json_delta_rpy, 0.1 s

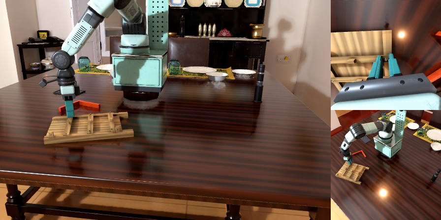R 424 -208 38, 0 2 -100, -87 -49 -1, 20. Camera 1436 313 429, -94 -12 -33, -13 99 1

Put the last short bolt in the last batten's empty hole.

{"arm": {"position": {"x": -2.3, "y": -0.7, "z": 4.9}}}
